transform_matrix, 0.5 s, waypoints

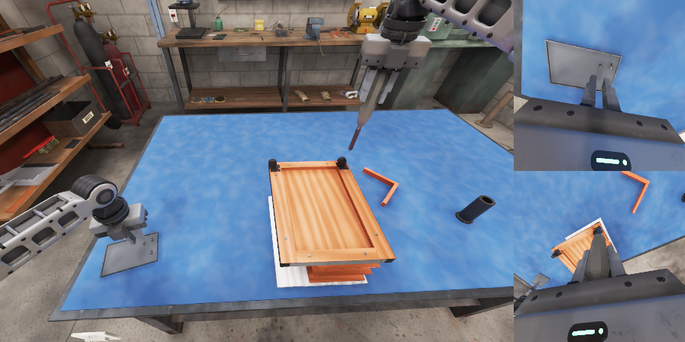R 589 -276 1147, 1 0 -100, -22 -98 0, 29. L 395 340 820, 0 0 -100, 28 -96 0, 12. Base. Head 0 45. Camera 122 0 1363, 71 0 -71, 0 -100 0
right matrix: 0.976 -0.218 0.011 0.589 -0.218 -0.976 -0.003 -0.276 0.012 0.001 -1.000 1.147; gripper: 0.029
left matrix: 0.960 0.279 -0.005 0.395 0.279 -0.960 -0.004 0.340 -0.006 0.003 -1.000 0.820; gripper: 0.012
base: 0.000 0.000 0.000
head: -0.001 0.785

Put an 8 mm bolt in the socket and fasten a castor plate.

right matrix: 0.976 -0.218 0.009 0.585 -0.218 -0.976 -0.002 -0.275 0.009 0.000 -1.000 1.121; gripper: 0.000
left matrix: 0.960 0.279 -0.004 0.395 0.279 -0.960 -0.005 0.340 -0.006 0.003 -1.000 0.820
head: -0.003 0.785
